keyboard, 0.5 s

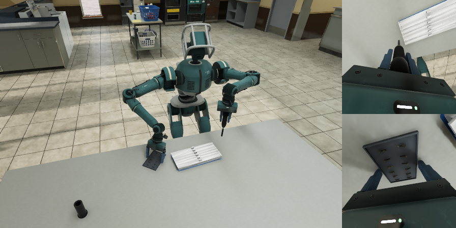R -106 983 913, -15 94 -32, 91 0 -42, 99. L 329 734 996, 0 100 0, -97 0 24, 35. Base. Camera 999, 0 57 82, 100 0 0

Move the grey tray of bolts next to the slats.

R> z11 L> x35
